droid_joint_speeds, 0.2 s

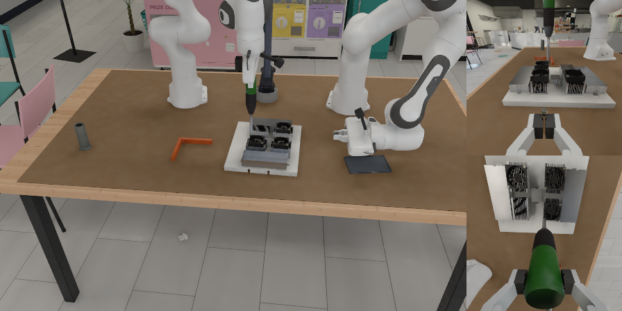R joints 5 -8 37 131 6 54 -53, 432 -25 297, 0 2 -100, 100 0 0, 37. L joints -78 55 53 140 42 59 29, 450 279 104, -1 -100 -1, -100 1 0, 2. Camera 1746 107 939, -80 -12 -59, -13 99 -3

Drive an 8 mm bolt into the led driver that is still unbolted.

[0.00, 0.00, 0.00, 0.02, 0.00, -0.02, -0.01, 1.00, 0.00, 0.00, 0.00, 0.00, 0.00, 0.00, 0.00, 0.95]
